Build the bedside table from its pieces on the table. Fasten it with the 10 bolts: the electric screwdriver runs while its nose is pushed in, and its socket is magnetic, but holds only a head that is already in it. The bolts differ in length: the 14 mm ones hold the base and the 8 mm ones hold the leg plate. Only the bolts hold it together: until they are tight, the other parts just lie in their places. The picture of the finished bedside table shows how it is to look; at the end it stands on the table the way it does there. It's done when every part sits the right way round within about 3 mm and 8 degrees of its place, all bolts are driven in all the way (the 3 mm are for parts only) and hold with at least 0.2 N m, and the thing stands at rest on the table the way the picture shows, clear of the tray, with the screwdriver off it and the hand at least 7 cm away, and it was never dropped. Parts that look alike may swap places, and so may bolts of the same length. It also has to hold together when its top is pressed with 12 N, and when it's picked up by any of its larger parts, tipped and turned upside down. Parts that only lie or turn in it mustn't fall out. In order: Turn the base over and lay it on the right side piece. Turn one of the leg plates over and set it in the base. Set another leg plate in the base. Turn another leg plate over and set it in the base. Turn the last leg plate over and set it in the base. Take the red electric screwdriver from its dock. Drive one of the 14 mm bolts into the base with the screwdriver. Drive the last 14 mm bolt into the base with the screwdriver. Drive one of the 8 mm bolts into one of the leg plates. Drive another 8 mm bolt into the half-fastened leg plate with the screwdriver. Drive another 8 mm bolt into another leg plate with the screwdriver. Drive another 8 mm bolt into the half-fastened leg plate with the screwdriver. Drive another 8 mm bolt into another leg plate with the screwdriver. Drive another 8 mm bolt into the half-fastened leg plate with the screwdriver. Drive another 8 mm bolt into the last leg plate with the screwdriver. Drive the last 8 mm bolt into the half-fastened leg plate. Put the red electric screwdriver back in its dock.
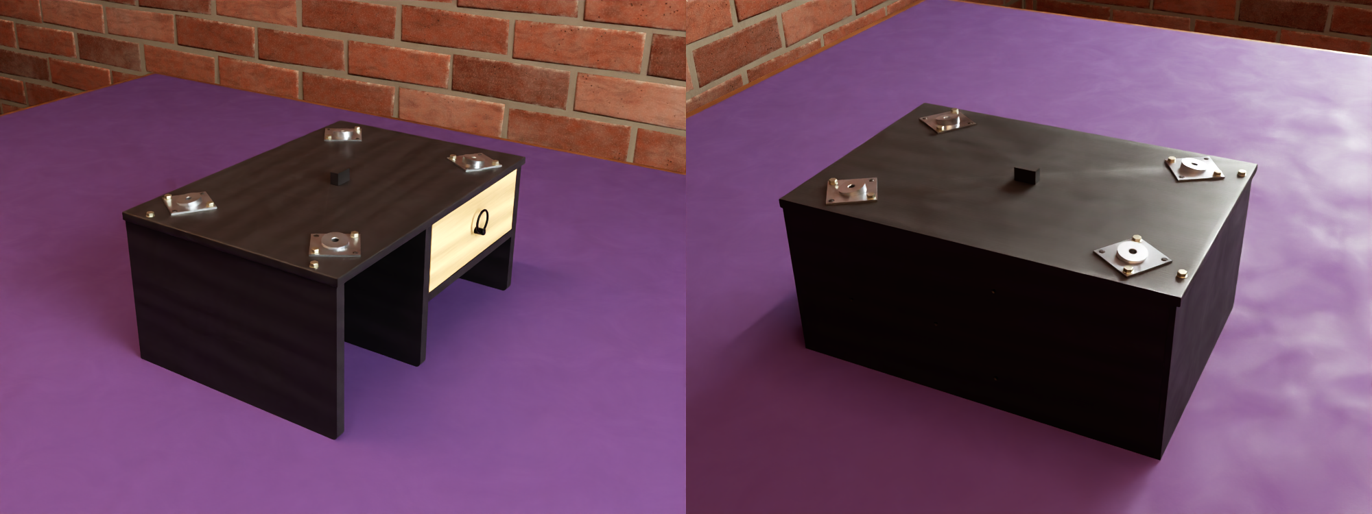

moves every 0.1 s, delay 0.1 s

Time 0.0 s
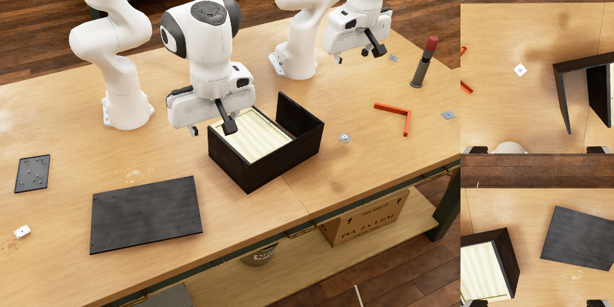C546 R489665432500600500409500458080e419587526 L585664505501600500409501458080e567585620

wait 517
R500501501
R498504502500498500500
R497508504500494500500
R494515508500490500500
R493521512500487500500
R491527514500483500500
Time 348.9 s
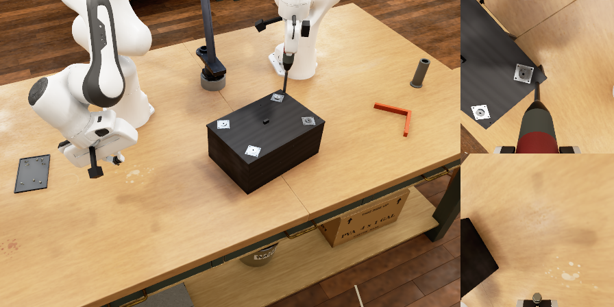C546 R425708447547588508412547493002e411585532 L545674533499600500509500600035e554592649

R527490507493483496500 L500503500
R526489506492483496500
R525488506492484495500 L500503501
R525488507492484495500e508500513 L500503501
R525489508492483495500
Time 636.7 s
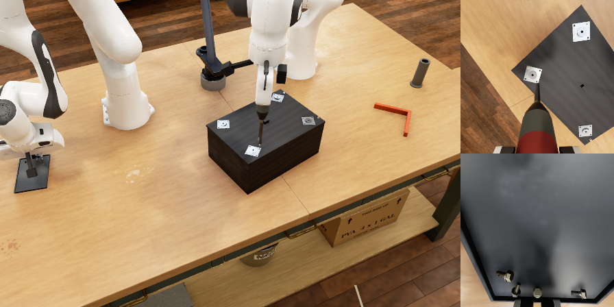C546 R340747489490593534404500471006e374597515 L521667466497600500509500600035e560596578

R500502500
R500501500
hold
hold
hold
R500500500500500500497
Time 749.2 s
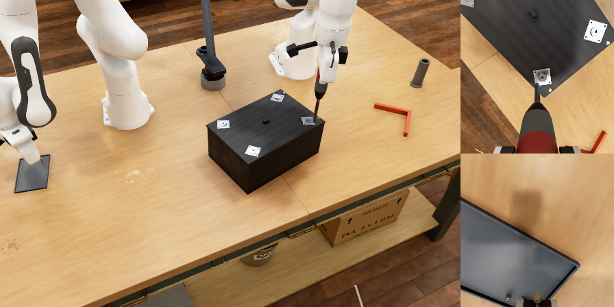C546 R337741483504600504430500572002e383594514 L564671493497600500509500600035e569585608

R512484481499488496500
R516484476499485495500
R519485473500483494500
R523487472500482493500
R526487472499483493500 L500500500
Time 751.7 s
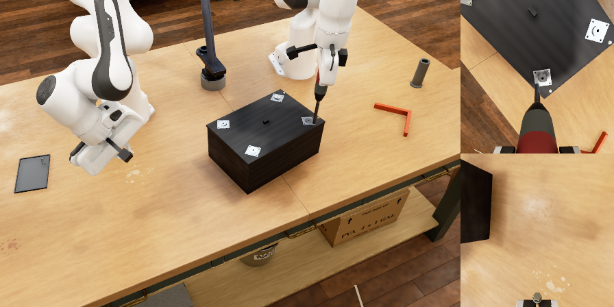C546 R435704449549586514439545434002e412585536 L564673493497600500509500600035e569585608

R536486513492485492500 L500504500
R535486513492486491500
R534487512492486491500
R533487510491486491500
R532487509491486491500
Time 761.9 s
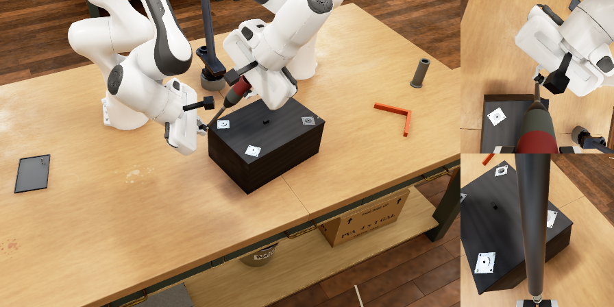C546 R482694462568572518503522402002e415585541 L505653454450585516441454567035e560608561

R500499500 L499502500
hold
hold
hold
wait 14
L499501501
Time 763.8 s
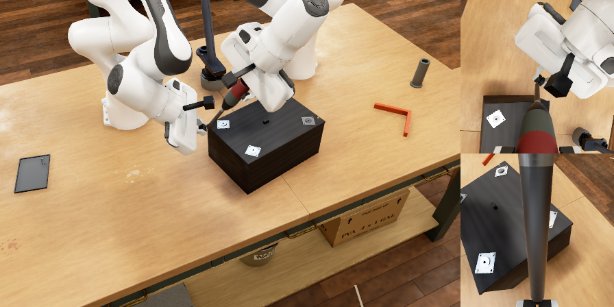C546 R482694462568572518503522402002e415585541 L504654454450585515441454567035e559608562

L498502501499501500500
L498502501496507502500
R500500500 L499501500492514503500
L499501500488522505500
L499500501484528506500
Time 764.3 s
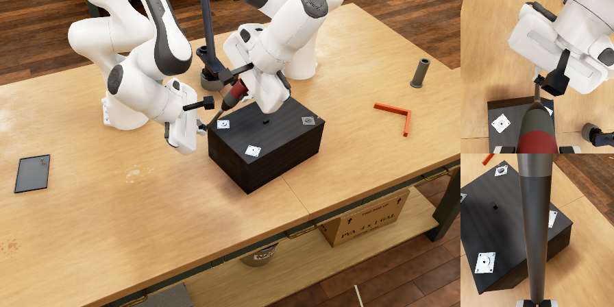C546 R482694462567572518503522402002e415585541 L504655454450585516453458578035e559608562

L499500501482531507500
L499500501482532507500
L499500500482532507500
L500499500482532507500
L500499501482532507500
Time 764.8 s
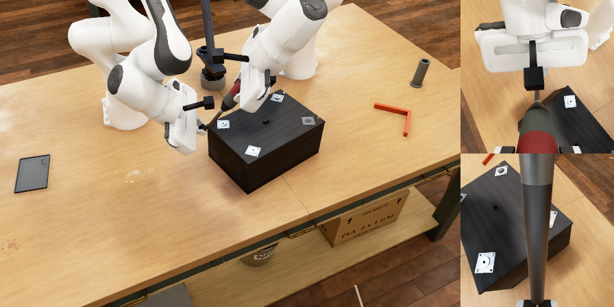C546 R482694462568572518503522402002e415585541 L504655454450585517510486598035e561609561

L500499501482532507500
L500500501483530507500
L500500500485528507500
L500500501486524506500
L500500501488521505500
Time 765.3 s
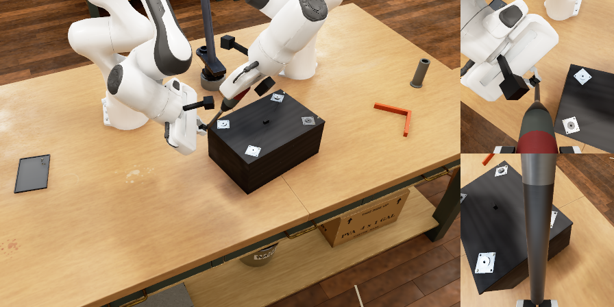C546 R482694462567572518503522402002e415585541 L504655454451585519561518577035e562610560

L500499501491515504500
L500499500495510503500
L500499500
hold
L500499500500500501500
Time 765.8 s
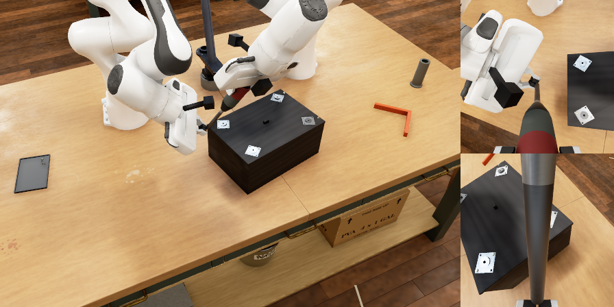C546 R482694462567572518503522402002e415585541 L504655455451585519574529561035e563610559

hold
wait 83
R500500500500500500514
R500501500500500500511
hold
hold
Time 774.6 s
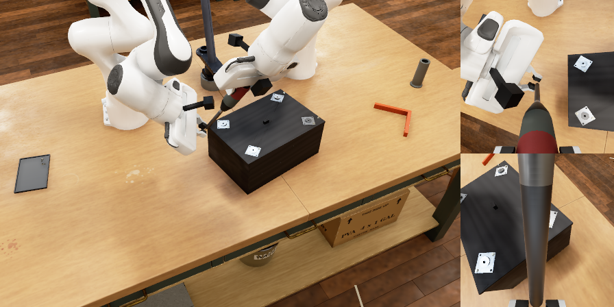C546 R482694462568571518503522402013e415585541 L504655455450585519574530561035e563610560

L500499500500501500500
R499498500
R496496499 L500500500
R490494498501502501500
R483492497503504502500e500500513
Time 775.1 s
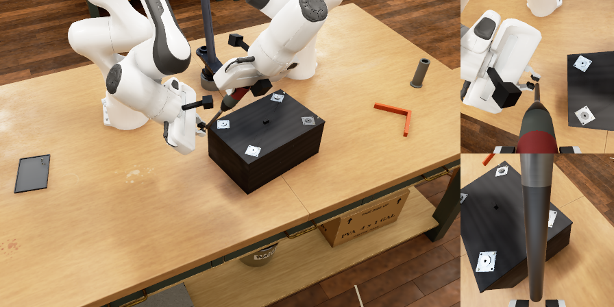C546 R480693462567572518502522403013e414585542 L503655455451585520575529560035e563610559

R479494497506508503500 L502497500
R479499496509512505500 L504496501500499499500
R481503496510515506500 L511496506501496497500
R483505496510515506500 L520498515502493494500
R483506497510515506500 L529500522502489491500
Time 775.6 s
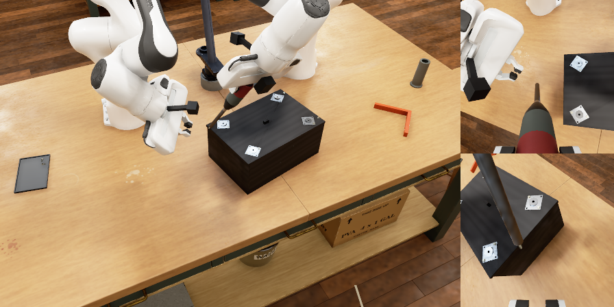C546 R470692460565575514479536409013e414585547 L508654457453587518572525564035e564606563

R484506498510515506500 L534502527503487489500
R485505497510515505500 L535503530503486488500
R485506496510515505500 L535504530503485488500
R485506496510515506500 L534504530502485488500
R485506496510515506500 L535504530501485488500
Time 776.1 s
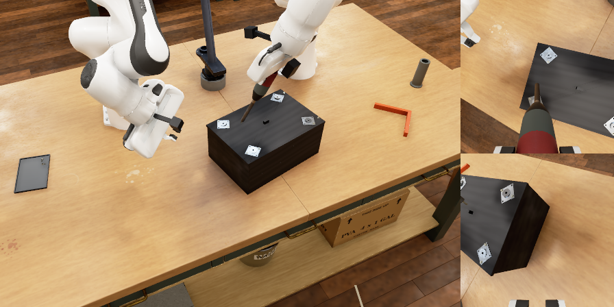C546 R463695458562578512454547425013e414585547 L524656471466593513558510581035e567595579

R484506496509516505500 L535504531501484489500
R483507495509516505503 L535504532501484489500
R484507495509516505500 L535504531500484489500
R484506494509516505497 L535504529500485489500
R484505494509516505500 L535504529499484489500
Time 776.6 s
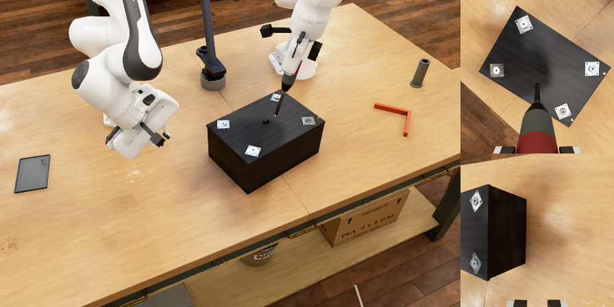C546 R455698456557582508431553451016e414585546 L542659487482598505533501594035e568587600

R483506493508516505500 L536505530499484490500
R483506493508516505500 L530509526498486492500
R482506493508516504500 L521515519499490494500
R481506493508517504500 L511516511500495496500
R481506494508517504500 L504511504
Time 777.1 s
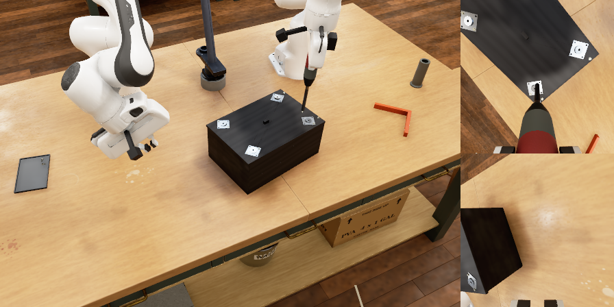C546 R445701452553585505417553482011e414585543 L557665500496600500510501600035e567585616

R481506494508517504500 L500505501500500499500
R481507493508517504500
R479507493507517504500 L500499500
R478506494507517504500
R478506495507517503500
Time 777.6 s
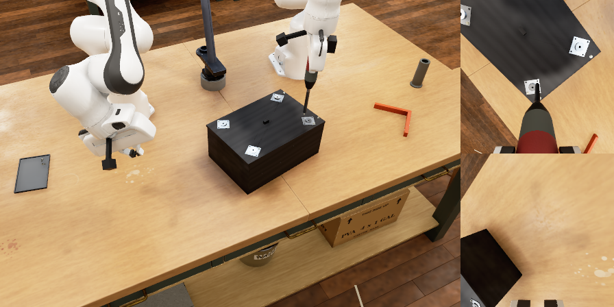C546 R434705449547588502413546520011e414585539 L557667500497600500509501600035e567585616

R478506495507517503500
R477506496506517503500
R477505496506517503500
R477506497506518503500
R476506497506518503500
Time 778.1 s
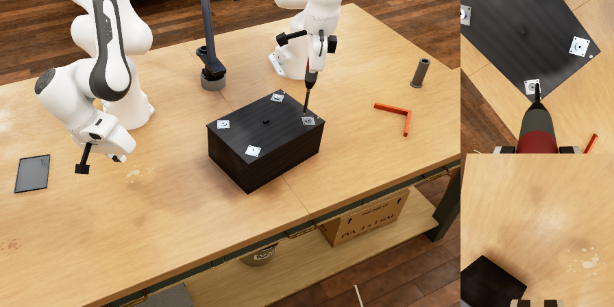C546 R423708447543590498421538548011e412585536 L557667500497600500509501600035e567585616

R475506498506518503500
R474506498506518503500
R474506498506518503500
R474506499505518502500
R473506500505518502500
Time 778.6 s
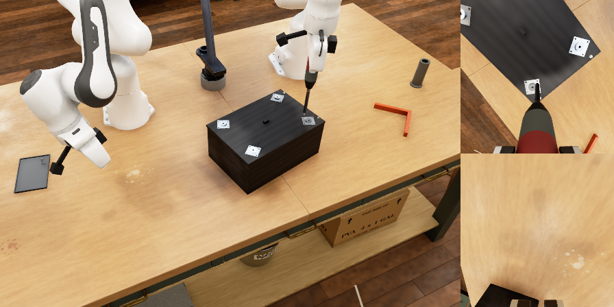C546 R409711445537593495443527578011e410585533 L557667500497600500509501600035e567585616

R473506502505518502500
R473506503505518502500
R474506503504518502500
R473506503504519502500
R473506504504519502500
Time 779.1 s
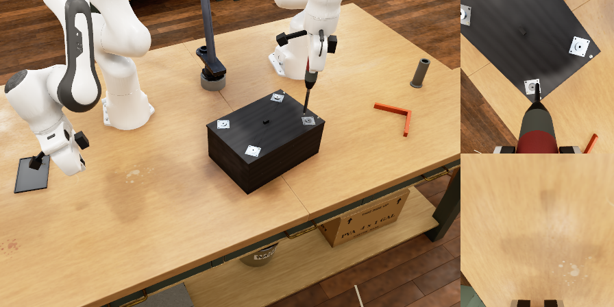C546 R395714447532594491472518594011e407585530 L557667500497600500509501600035e567585616

R473506505504518502500
R474506506504518502500
R473506506503519502500
R473507506503519501500
R474507507503519501500
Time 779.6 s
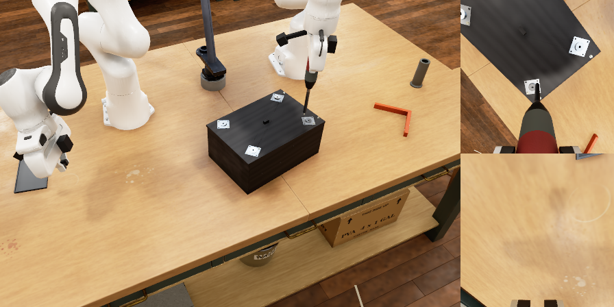C546 R382717449526596488502512599011e405586529 L557667500497600500509501600035e567585616

R474506508503519501500
R474505509503518501500
R475506510503518501500
R476506511502519501500
R478506512502519500500
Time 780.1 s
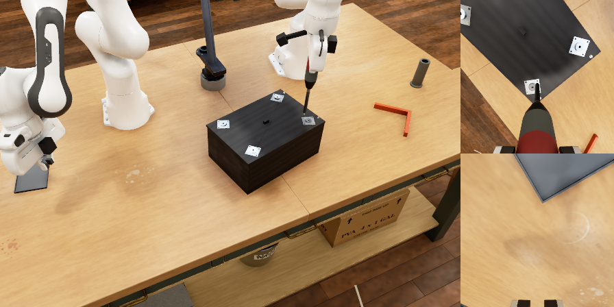C546 R367721454520597485539506592011e400586526 L557667500497600500509501600035e567585616

R479506513502519500500
R480506514502519500500
R481506515501519501500
R482505515501519501500
R483505516501519500500
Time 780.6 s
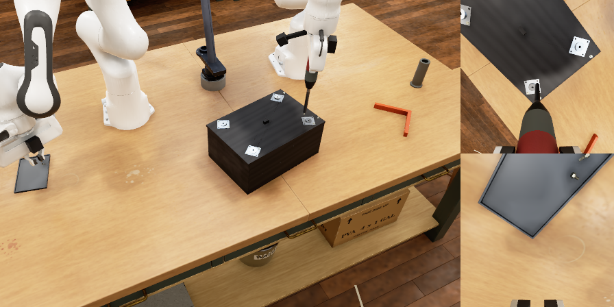C546 R357724462514597481568504573011e398587526 L557667500497600500509501600035e567585616

R484505516501519499500
R486506518501519499500
R489506519501519500500
R491506521500519500500
R492506521500519499500
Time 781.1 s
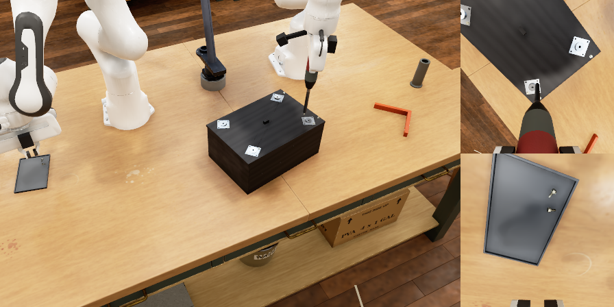C546 R350727471508597478589503545011e396587526 L557667500497600500509500600035e567585616

R493507522500519499500
R494507522500519499500
R495508523500519499500
R494509522500519499500
R495513518500516499500
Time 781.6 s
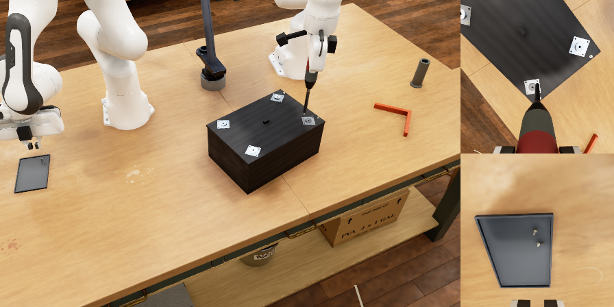C546 R347730483502597475599501512011e394587525 L557667500497600500509501600035e567585616

R496517513500513499500
R498517507501508500500
R499513502501504500500e486507487
R500507499
hold
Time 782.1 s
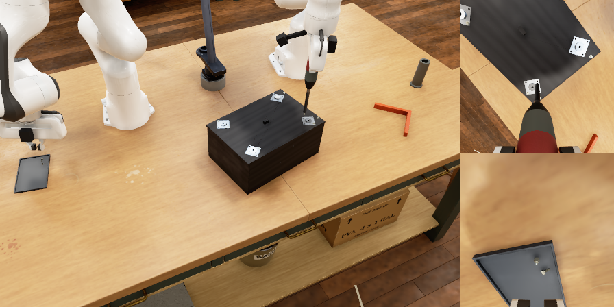C546 R345737486499597476600500498011e388591518 L557667500497600500509501600035e567585616

hold
hold
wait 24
R500501500
R499505499
R499512499500501500500
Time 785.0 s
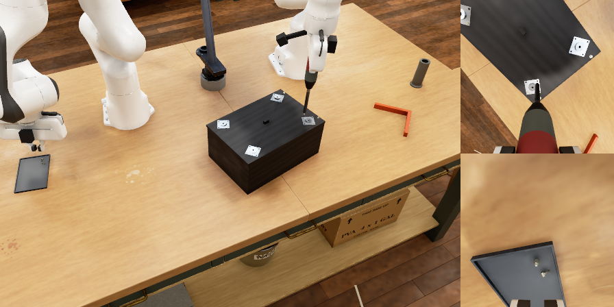C546 R345738486499597476600500498011e387591517 L557667500497600500509501600035e567585616

R499517499500502500500
R500519498500502500500
R500517498500502500500
R500512499
R500505500
